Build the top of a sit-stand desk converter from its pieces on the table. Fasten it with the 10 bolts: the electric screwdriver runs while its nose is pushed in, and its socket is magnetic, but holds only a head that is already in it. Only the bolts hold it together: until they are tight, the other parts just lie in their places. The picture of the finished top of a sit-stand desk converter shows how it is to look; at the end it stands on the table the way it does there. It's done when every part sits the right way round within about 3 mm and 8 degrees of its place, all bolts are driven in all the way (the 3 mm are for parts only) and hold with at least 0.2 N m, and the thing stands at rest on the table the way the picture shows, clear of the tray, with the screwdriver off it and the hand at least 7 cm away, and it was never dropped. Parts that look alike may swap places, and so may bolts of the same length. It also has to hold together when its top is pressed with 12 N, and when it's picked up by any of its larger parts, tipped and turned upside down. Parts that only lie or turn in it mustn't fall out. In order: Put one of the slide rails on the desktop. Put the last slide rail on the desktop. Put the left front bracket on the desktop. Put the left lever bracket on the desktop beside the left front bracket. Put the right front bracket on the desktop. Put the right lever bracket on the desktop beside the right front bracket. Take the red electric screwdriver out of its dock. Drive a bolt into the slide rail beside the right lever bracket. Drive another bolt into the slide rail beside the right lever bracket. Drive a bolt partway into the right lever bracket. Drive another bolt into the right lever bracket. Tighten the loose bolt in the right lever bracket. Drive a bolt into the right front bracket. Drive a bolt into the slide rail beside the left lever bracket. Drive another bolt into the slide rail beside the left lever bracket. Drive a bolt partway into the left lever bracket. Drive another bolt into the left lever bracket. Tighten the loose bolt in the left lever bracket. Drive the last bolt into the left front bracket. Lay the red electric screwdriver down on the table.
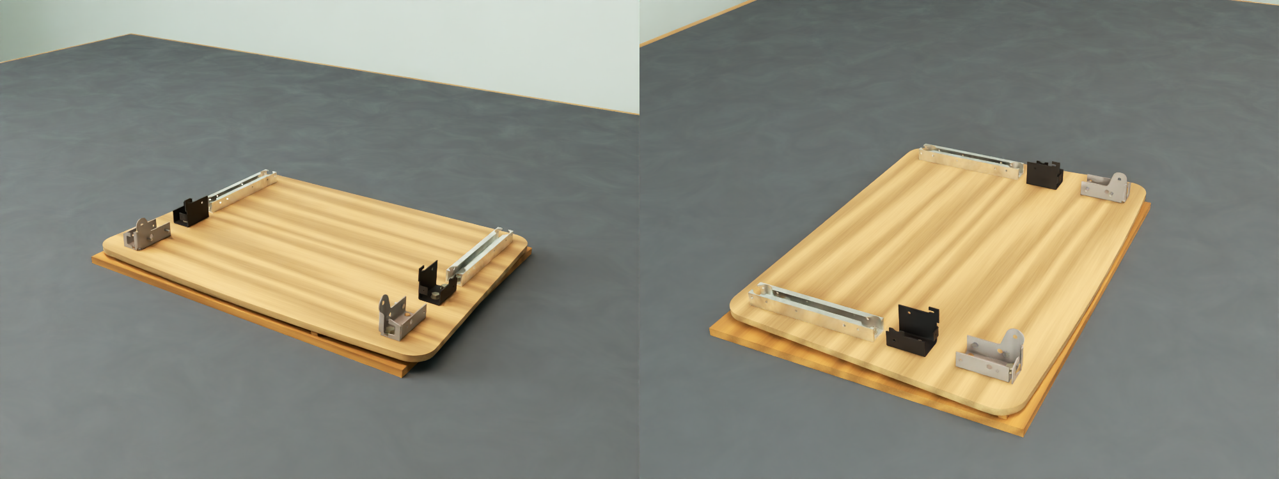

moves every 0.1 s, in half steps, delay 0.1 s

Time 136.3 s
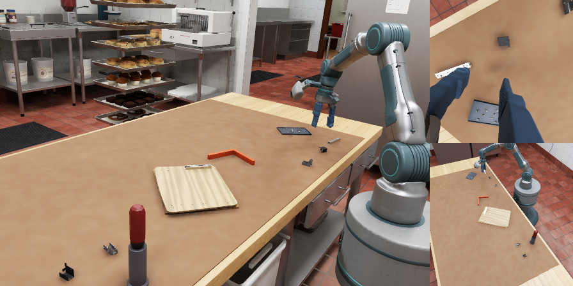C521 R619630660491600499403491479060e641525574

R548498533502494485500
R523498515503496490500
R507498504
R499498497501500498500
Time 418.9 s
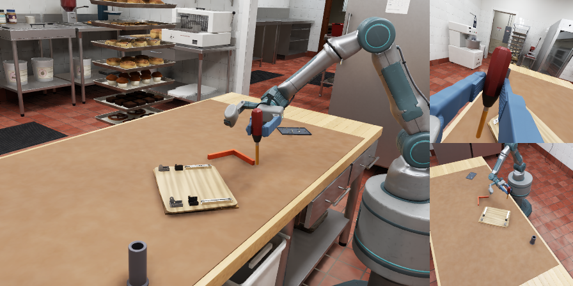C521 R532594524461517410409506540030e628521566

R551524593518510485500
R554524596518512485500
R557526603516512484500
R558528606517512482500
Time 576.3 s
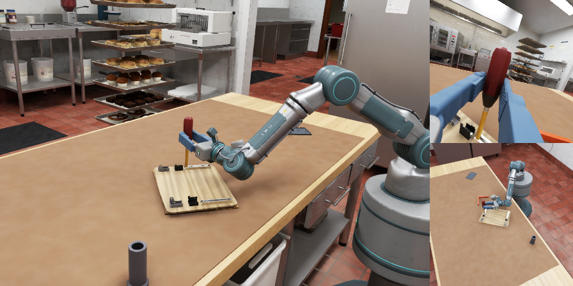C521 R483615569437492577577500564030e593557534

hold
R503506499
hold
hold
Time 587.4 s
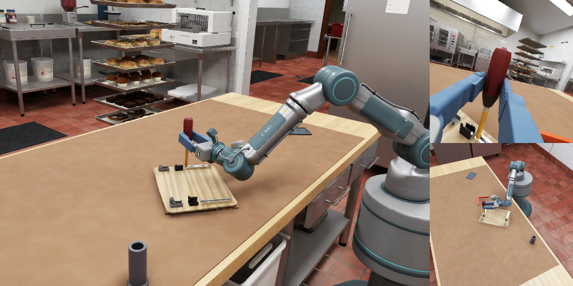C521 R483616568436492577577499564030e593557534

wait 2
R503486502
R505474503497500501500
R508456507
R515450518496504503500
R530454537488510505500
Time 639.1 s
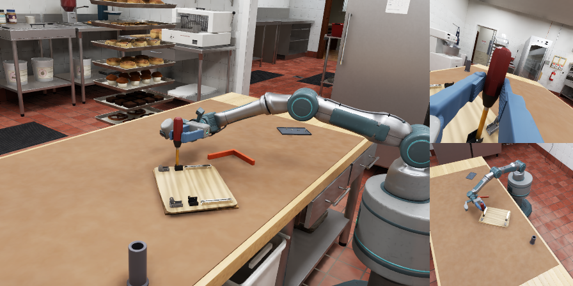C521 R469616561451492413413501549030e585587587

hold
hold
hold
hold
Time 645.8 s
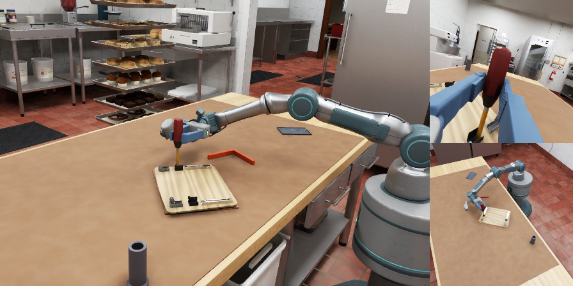C521 R469616561451493413413501549030e585587587

R505502498
hold
R504502500
hold
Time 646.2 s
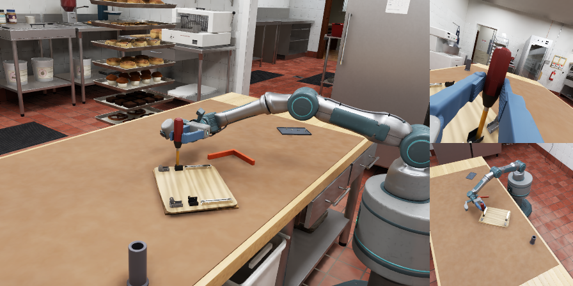C521 R469616561451493413413500549030e585587587

R503502502
R502502501
hold
R501502498
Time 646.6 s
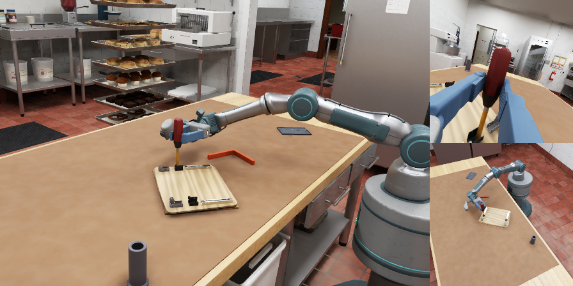C521 R469616561451493413413501549030e585587587

R504502497
R505502496
hold
hold
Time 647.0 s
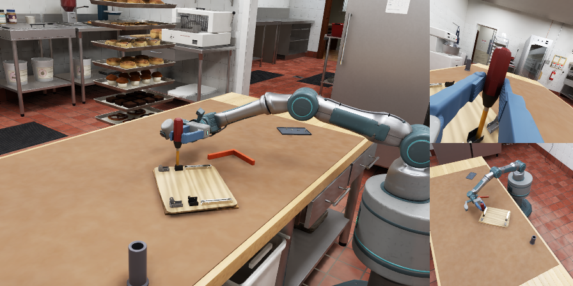C521 R469617561451493413413500549030e585587587

hold
hold
hold
hold
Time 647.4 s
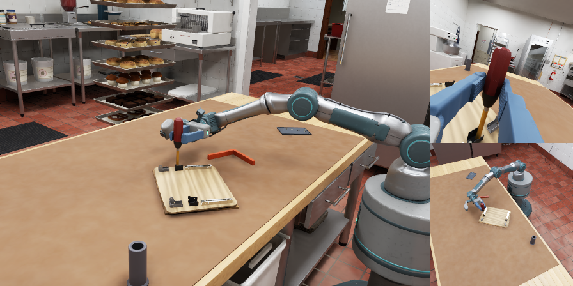C521 R469617561451493413413500549030e585587587

hold
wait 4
R504502497
R504504497
hold
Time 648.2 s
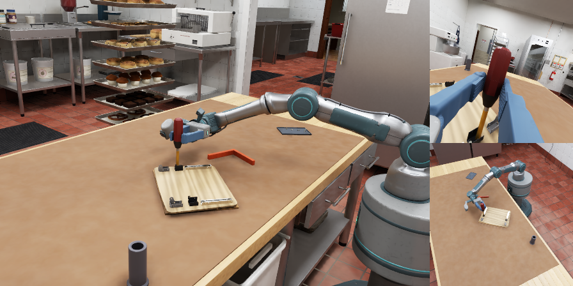C521 R469617561451494413413500549030e585587587

hold
hold
hold
R504504497
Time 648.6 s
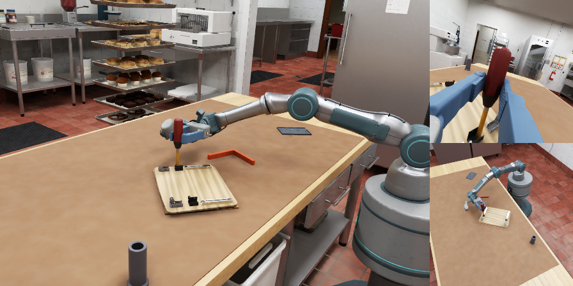C521 R469617561451493413413500549030e585587587

hold
hold
hold
hold
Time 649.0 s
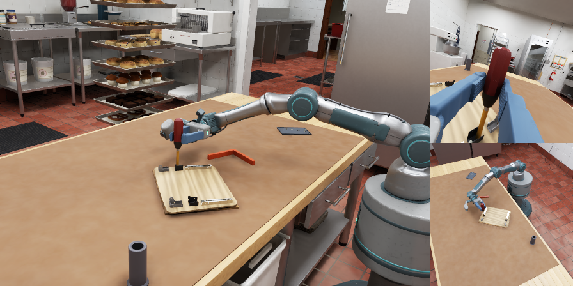C521 R469617561451493413413500549030e585587587

hold
hold
R504504497
hold
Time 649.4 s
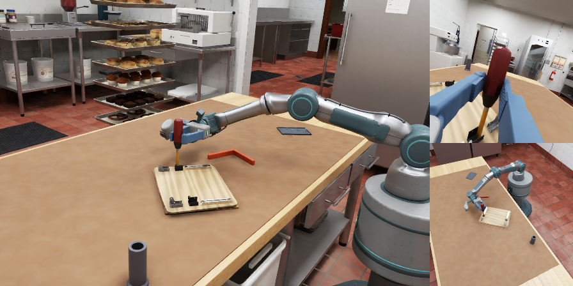C521 R469617561451493413413500549030e585587587

hold
hold
hold
hold
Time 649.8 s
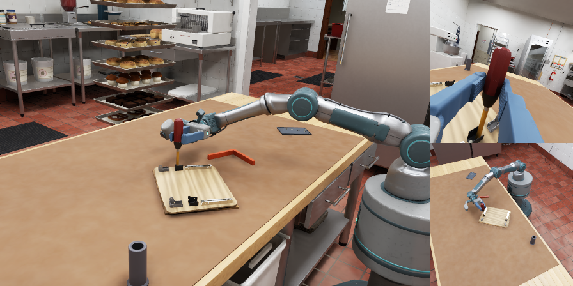C521 R469617561451493413413500549030e585587587

hold
hold
R504504497
hold
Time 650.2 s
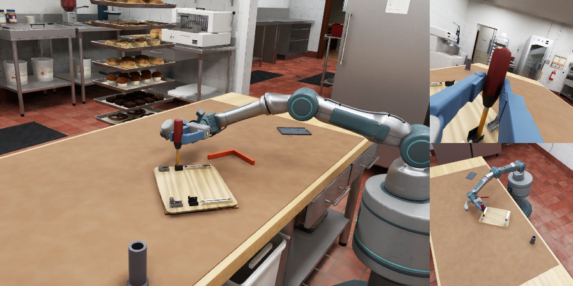C521 R469617561451493413413500549030e585587587

hold
hold
hold
hold
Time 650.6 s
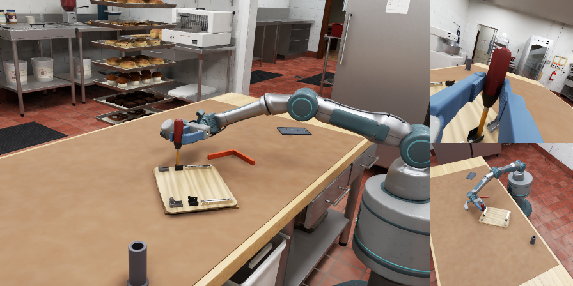C521 R469617560452493412412500548030e585588587

hold
R502504497
hold
hold
R503504499
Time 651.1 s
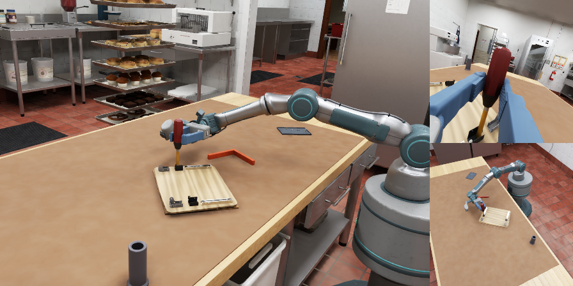C521 R469617560451494413413500549030e585587587

hold
hold
hold
R504504497
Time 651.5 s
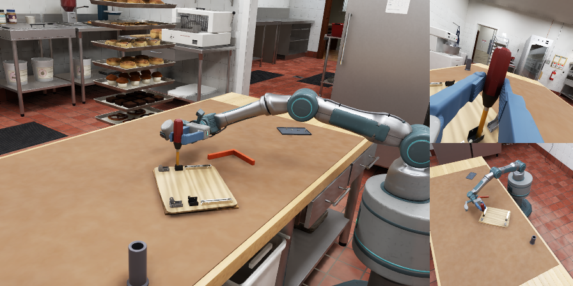C521 R469617561451493413413500549030e585588587

hold
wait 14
R504502497
R501498498
R503494495503500502500
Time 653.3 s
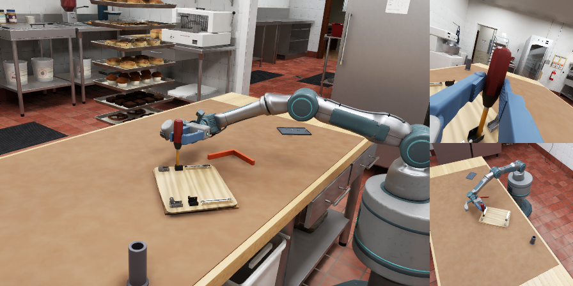C521 R469617561451493413413500549030e585587587

R511490485511502509500
R515488485510502515500
R515490502495500513500
R510492519480498507500
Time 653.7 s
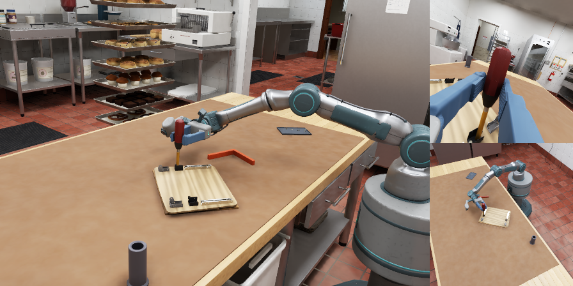C521 R470616558451496413413493549030e586582586

R502494526477498496500
R491492520482498488500
R482494508493500480500
R480496496503502479500
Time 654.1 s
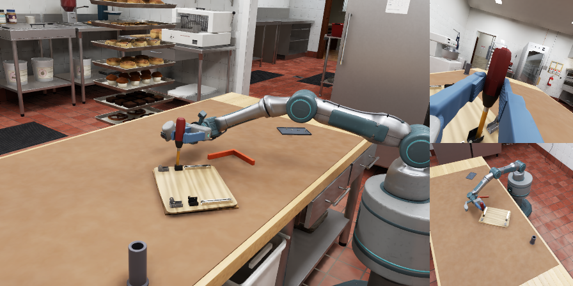C521 R470616563452485414412501548030e585590588

R485500482514500483500
R496498482517500494500
R514492492509500509500
R522490501500500516500
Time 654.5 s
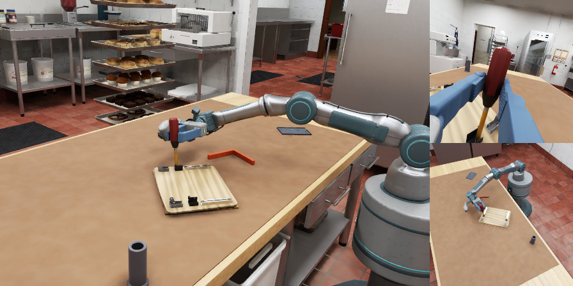C521 R466616560451497413413506549030e585588587

R517494503499500511500
hold
hold
hold
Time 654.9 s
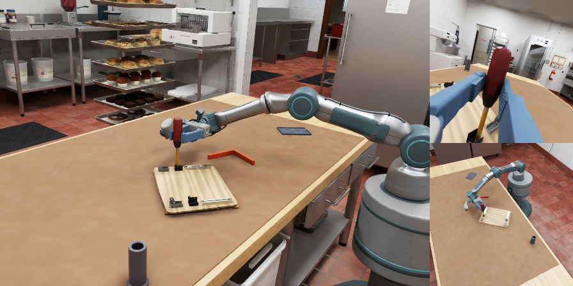C521 R469616560451493413413501549030e585586587

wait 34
R504494500
R506492501
R508490502
R514490503
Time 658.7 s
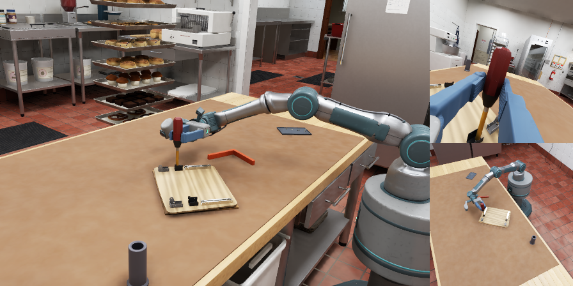C521 R469616560451493413413501549030e585586587

R519494504
R520494502
R518496501
R511498501
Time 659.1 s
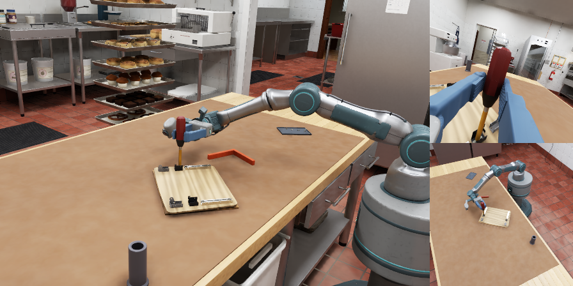C521 R471615561451493413413501549030e587582587

R506500501
R504502500
R504502500
R504504500
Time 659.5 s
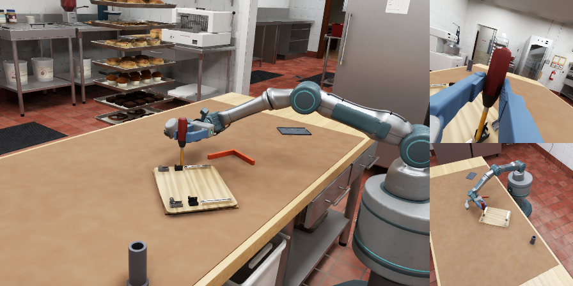C521 R473616561451493413413501549030e587581588

R504506500
hold
hold
hold
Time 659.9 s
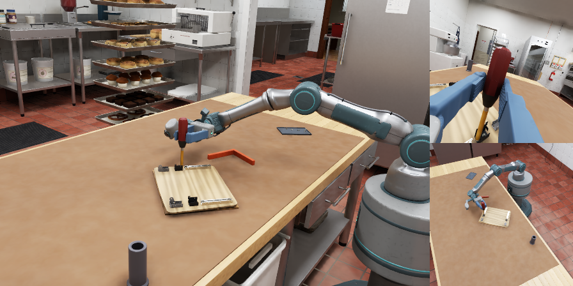C521 R473616561451493413413500549030e587581588

hold
hold
hold
hold
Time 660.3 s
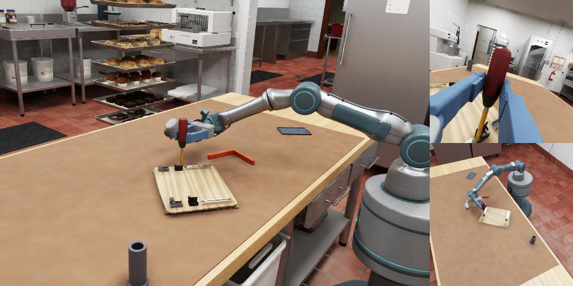C521 R473616561451493413413500549030e587581588

hold
R504506500
hold
hold
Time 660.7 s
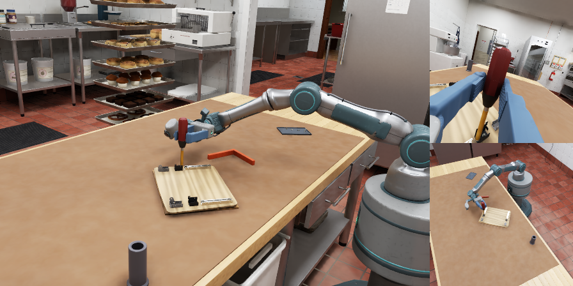C521 R473616561451493413413500549030e587581588

hold
hold
R504506500
hold
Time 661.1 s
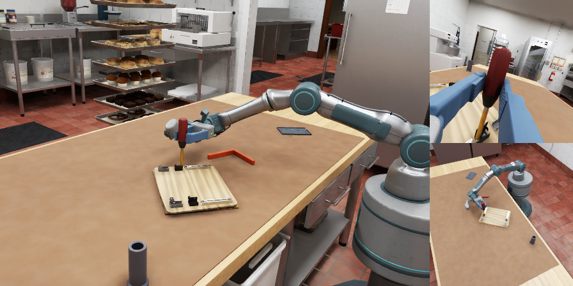C521 R473616561451492413413500549030e587582588

hold
R505504503
R505506503
R503506502
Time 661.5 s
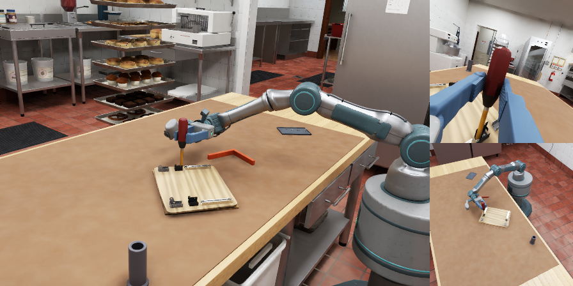C521 R473616561451492413413500549030e587582588

hold
hold
R504506500
hold
